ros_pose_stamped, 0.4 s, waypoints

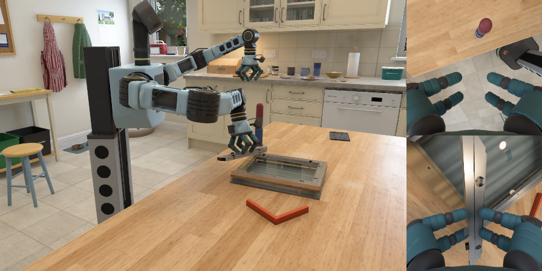R 456 -154 83, 17 -28 -95, 50 -80 32, 15, tips 19 -16 108, 19 15 109, -19 15 109, -19 -16 108. L 514 325 301, 0 0 -100, -76 -64 0, 35, tips 19 26 110, 19 -25 110, -19 -25 110, -19 26 110. Base. Camera 345 -1257 485, -4 96 -28, 100 4 -1
right_pose: {position: {x: 0.4563, y: -0.1536, z: 0.0826}, orientation: {x: 0.948, y: 0.273, z: 0.044, w: 0.158}}
right_gripper: {position: 0.0145}
right_thumb: {thumb_x: 0.0185, thumb_y: -0.0161, thumb_z: 0.1079}
right_index: {index_x: 0.0186, index_y: 0.0147, index_z: 0.1087}
right_middle: {middle_x: -0.0186, middle_y: 0.0147, middle_z: 0.1087}
right_ring: {ring_x: -0.0186, ring_y: -0.0160, ring_z: 0.1081}
left_pose: {position: {x: 0.5135, y: 0.3252, z: 0.3014}, orientation: {x: 0.907, y: -0.422, z: 0.002, w: 0.001}}
left_gripper: {position: 0.0350}
left_thumb: {thumb_x: 0.0186, thumb_y: 0.0257, thumb_z: 0.1100}
left_index: {index_x: 0.0186, index_y: -0.0254, index_z: 0.1097}
left_middle: {middle_x: -0.0186, middle_y: -0.0252, middle_z: 0.1098}
left_ring: {ring_x: -0.0186, ring_y: 0.0255, ring_z: 0.1098}
base: {forward: 0.0000, left: 0.0000, turn_left: 0.000}

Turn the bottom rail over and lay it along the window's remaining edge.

right_pose: {position: {x: 0.4673, y: -0.1212, z: 0.0771}, orientation: {x: 0.905, y: 0.392, z: 0.063, w: 0.152}}
right_gripper: {position: 0.0003}
right_thumb: {thumb_x: 0.0185, thumb_y: -0.0120, thumb_z: 0.1057}
right_index: {index_x: 0.0186, index_y: 0.0049, index_z: 0.1010}
right_middle: {middle_x: -0.0186, middle_y: 0.0050, middle_z: 0.1011}
right_ring: {ring_x: -0.0186, ring_y: -0.0077, ring_z: 0.1035}
left_pose: {position: {x: 0.5135, y: 0.3251, z: 0.3015}, orientation: {x: 0.907, y: -0.422, z: 0.001, w: 0.001}}
left_gripper: {position: 0.0351}
left_thumb: {thumb_x: 0.0186, thumb_y: 0.0251, thumb_z: 0.1100}
left_index: {index_x: 0.0186, index_y: -0.0259, index_z: 0.1098}
left_middle: {middle_x: -0.0186, middle_y: -0.0250, middle_z: 0.1097}
left_ring: {ring_x: -0.0186, ring_y: 0.0262, ring_z: 0.1099}
